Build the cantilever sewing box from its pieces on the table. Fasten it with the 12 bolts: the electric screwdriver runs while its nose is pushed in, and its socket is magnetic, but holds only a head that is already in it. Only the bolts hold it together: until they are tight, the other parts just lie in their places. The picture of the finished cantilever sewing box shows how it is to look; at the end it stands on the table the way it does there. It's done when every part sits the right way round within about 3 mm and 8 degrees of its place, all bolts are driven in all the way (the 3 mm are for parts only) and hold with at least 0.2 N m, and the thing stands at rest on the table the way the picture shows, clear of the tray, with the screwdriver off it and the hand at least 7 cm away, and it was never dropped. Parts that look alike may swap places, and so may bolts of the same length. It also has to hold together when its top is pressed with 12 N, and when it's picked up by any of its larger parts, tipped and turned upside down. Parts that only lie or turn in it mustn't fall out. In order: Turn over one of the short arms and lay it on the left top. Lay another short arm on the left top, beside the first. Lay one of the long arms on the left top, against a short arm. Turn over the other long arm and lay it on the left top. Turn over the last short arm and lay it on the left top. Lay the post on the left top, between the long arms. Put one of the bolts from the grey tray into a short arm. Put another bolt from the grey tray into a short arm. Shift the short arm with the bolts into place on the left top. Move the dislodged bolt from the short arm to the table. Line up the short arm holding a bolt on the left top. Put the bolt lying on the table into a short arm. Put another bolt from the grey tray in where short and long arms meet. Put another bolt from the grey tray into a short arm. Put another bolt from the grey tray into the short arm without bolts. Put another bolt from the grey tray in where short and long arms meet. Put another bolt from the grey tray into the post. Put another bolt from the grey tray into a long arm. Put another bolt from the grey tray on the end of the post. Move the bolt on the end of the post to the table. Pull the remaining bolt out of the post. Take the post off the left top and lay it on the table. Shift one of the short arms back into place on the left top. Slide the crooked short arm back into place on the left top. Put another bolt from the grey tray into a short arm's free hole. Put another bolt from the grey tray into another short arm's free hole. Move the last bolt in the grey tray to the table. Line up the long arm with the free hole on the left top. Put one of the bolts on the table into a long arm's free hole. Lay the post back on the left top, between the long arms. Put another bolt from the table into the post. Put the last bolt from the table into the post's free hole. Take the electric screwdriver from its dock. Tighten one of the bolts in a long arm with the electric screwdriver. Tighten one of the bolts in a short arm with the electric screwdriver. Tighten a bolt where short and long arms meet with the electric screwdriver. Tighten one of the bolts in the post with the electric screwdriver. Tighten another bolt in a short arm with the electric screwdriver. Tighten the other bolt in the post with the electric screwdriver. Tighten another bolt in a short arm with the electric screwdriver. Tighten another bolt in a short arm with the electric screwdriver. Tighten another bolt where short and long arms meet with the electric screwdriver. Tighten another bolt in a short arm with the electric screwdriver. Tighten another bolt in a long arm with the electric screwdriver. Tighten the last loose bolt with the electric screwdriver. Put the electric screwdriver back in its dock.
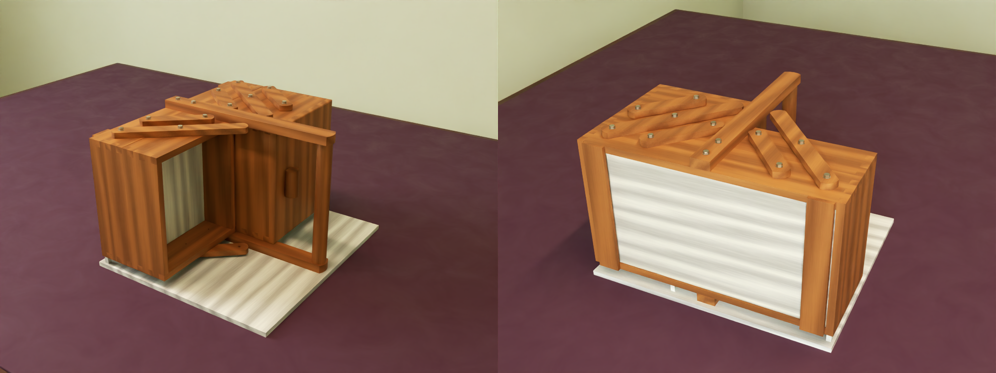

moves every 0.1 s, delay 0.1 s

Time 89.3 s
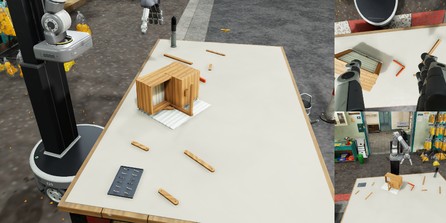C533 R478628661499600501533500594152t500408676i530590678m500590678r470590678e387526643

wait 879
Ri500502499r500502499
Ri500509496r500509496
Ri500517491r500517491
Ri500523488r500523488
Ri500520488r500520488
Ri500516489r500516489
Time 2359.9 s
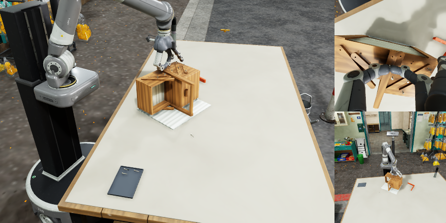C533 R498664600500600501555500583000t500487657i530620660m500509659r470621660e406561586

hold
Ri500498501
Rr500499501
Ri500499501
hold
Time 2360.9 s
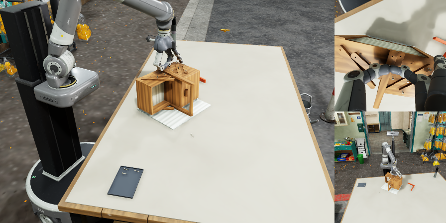C533 R498664600500600501555500583000t500488657i530615665m500508659r470616664e406561586

R500492500
R500492500e501490499
R499492500
R500493500e501492500
R500496500
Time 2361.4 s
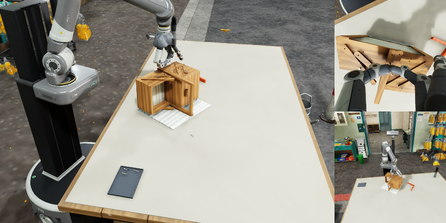C533 R498660600500600501555500583000t500488657i530615665m500508659r470616664e406557586

hold
hold
hold
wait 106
R499499499
R499496499
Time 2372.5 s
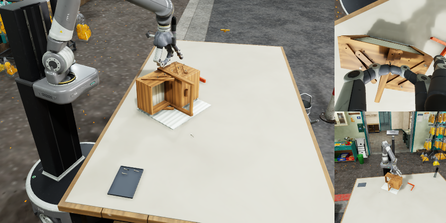C533 R498659600500600501555500583000t500488657i530615665m500508659r470616664e406556586

R498494497500501500500
R496492494500503500500
R493491489500505501500
R488491481500508501500
R485493475500510500500
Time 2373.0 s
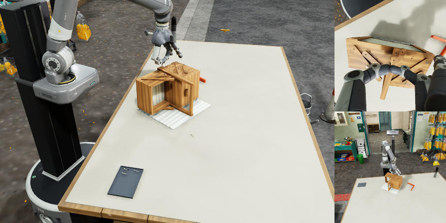C533 R495655597499600501560500580000t500488657i530615665m500508659r470616664e403555585

R482496472500512500500
R481499472500513500500
R481500470500513500500
R481499469500513500500
R481499468500513501500
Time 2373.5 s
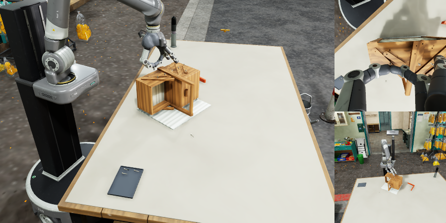C533 R485654581500600501577499563000t500488657i530615665m500508659r470616664e392552584

R482500468500513501500
R482501468499513500500
R481501469499513500500
R482501470500513501500
R483501470500513501500
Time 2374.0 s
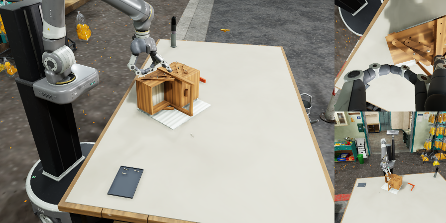C533 R475654563500600501591499542000t500488657i530615665m500508659r470616664e384551584

R483503469500512500500
R483505470499512500500
R484508473499511501500
R486513478500509501500
R489520484500507500500
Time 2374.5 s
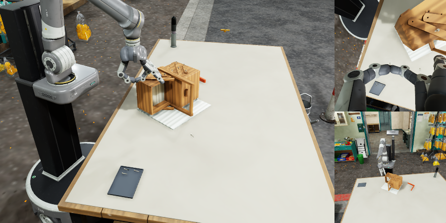C533 R466657547500600501598500520000t500488657i530615665m500508659r470616664e381550583

R493526489499504500500
R496531492499502500500
R498535493500502500500
R498536494
R498536495499501499500
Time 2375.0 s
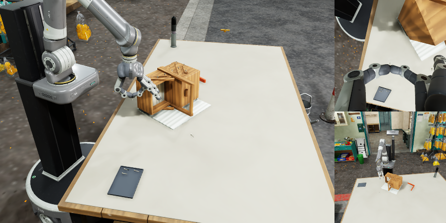C533 R462674541499600501599501513000t500488657i530615665m500508659r470616664e387551579

R498535497499502499500
R497535497
R497535497500501500500
R498534497
R498531497500501499500
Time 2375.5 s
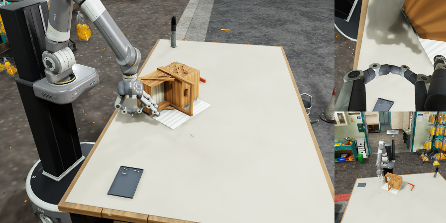C533 R461694539499600501599501510000t500488657i530615665m500508659r470616664e398555573

R498527498
R499522499
R499517500
R499510501
R500505500
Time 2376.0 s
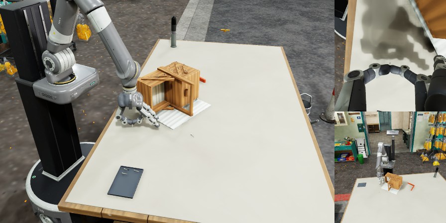C533 R461707538500600501600500510000t500488657i530615665m500508659r470616664e408559568

R500502500
hold
hold
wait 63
R500501500
Ri500501499r500501499
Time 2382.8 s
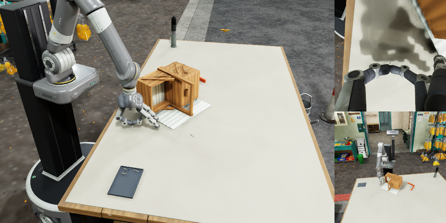C533 R461708538500600501600500510000t500488657i530615665m500508659r470616664e408560567

R500501500500501500500t500498500i500505496m500503500r500505496
Rt500495501i500508493m500506501r500508493
Ri500508493m500506501r500508493
hold
Rt500498500m500502500
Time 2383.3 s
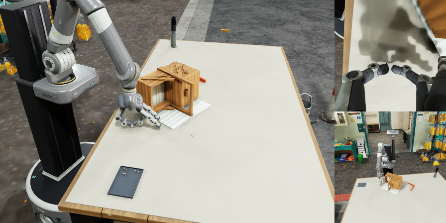C533 R461708538500600501600500509006t500484658i530623658m500514660r470623658e409560567

hold
hold
R499500500
R497500500
R495500500
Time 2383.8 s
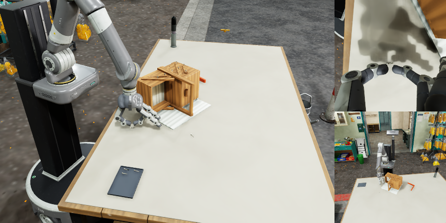C533 R460708539500600501600500509008t500483658i530624657m500515660r470625657e409560567

R495500499
R496499499
hold
hold
hold
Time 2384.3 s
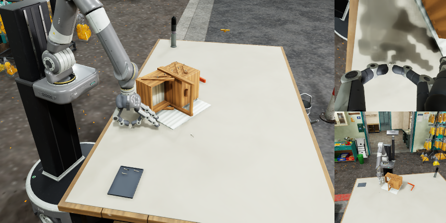C533 R458708538500600501600500509008t500483658i530624657m500515660r470625657e407559567

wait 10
R500498500
R500497500
R501494498
R503490495t500501500m500499500
R504489492
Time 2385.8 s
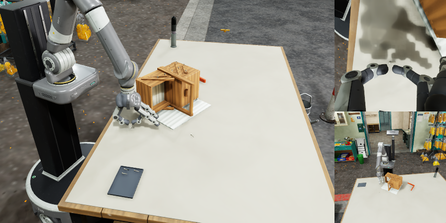C533 R459706538500600501600500509008t500483658i530624657m500515660r470625657e406559568

R505489491
R505492492
R504495494
R502497496
hold
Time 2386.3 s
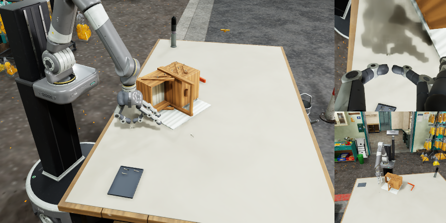C533 R461701534500600501600500509007t500484658i530624657m500514660r470625657e405558568

hold
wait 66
R500499500
R500496500
R501492501500501500500
R502486503500503500500
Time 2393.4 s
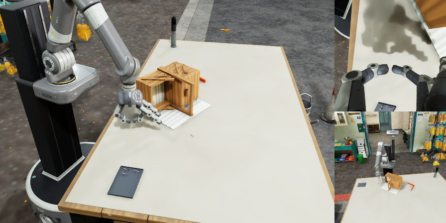C533 R461700533500600501600500509007t500484658i530624657m500514660r470625657e404558568

R505479506500506500500t500493500m500507500
R509472510500512500500
R512467514500517500500
R515463518500522501500
R517460520500525501500
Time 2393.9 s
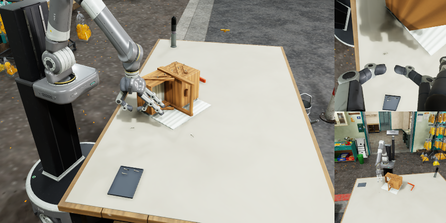C533 R466685539501600500599499486019t500478658i530624657m500520660r470625657e398555574

R518460521500527500500
R519461521501528500500
R520464521501528500500
R520469522500528501500
R521477523500529501500
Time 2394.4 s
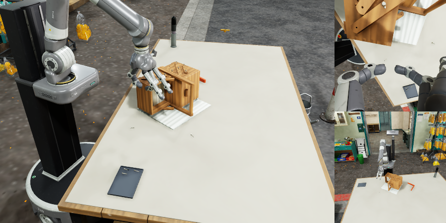C533 R477664550501600500578499437020t500477658i530624657m500521660r470625657e392552581

R522485523501529500500
R521492522501530500500
R520496522500530500500
R521498523499530499500
R521499524499530499500
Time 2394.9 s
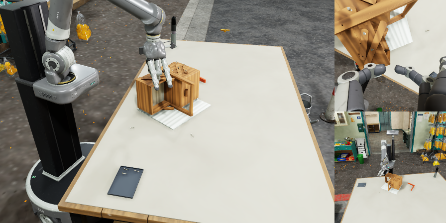C533 R488657562500600499530499405020t500477658i530624657m500521660r470625657e397553583

R521499524499530499500
R521499524499530500500
R521499524499530500500
R521500524499530500500
R521503523499529500500
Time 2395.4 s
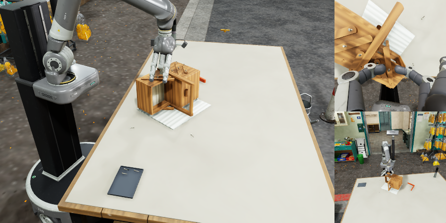C533 R500657575499600497471497404020t500477658i530624657m500521660r470625657e406556586

R519505522499527500500
R516507519499523500500
R512507514499517500500
R507506508500510500500
R503503504500505499500
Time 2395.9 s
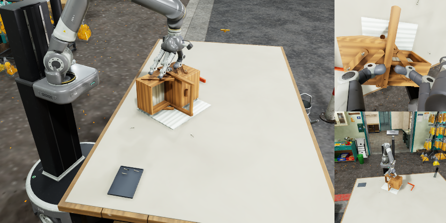C533 R509660585496600495434494425020t500477658i530624657m500521660r470625657e416561591

R501501501500502499500
hold
hold
hold
hold
hold
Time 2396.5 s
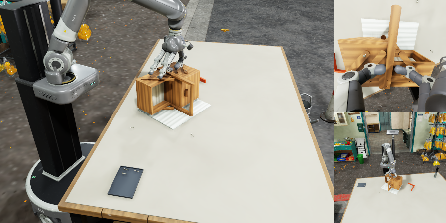C533 R509660586497600496431495427020t500477658i530624657m500521660r470625657e417562591

hold
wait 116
R500504499
R501509498
R501510498
R500508499
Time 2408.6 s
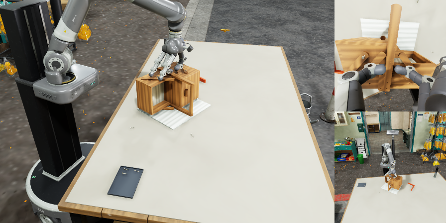C533 R509663585497600496431495427020t500477658i530624657m500521660r470625657e418562591

R500504500
hold
R500500500
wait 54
R500501500
R500502499
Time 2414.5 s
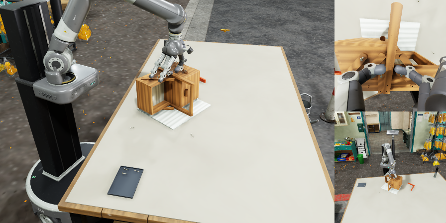C533 R509665585497600496431495427020t500477658i530624657m500521660r470625657e418562591

R500503499
R500503500
R500503500
R500502500
hold
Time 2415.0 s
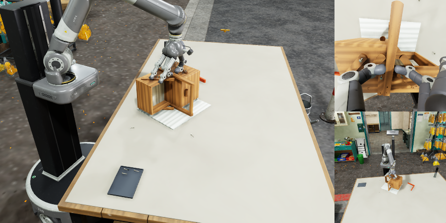C533 R509666585497600496431495427020t500477658i530624657m500521660r470625657e419563591

hold
R499500499
hold
R499500498
R498500498
R498500498
